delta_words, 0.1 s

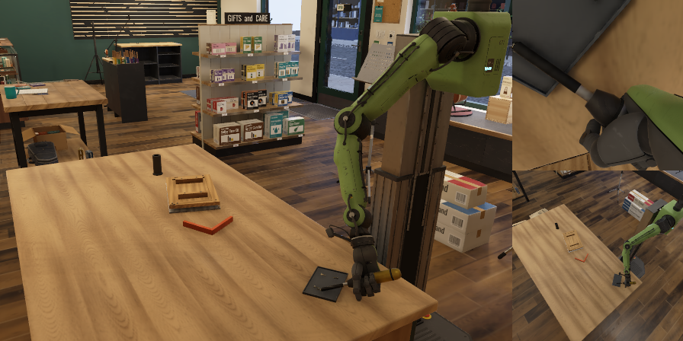R 291 704 976, -17 26 -95, 42 89 17, 0, tips 35 65 102, 20 39 66, 5 38 66, -10 36 60. Base. Camera 750, 0 34 94, 100 -1 0

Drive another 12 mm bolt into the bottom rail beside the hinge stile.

R left 6 up 1 cw 1t500501499i501508491m500508494r499508494 B500500500
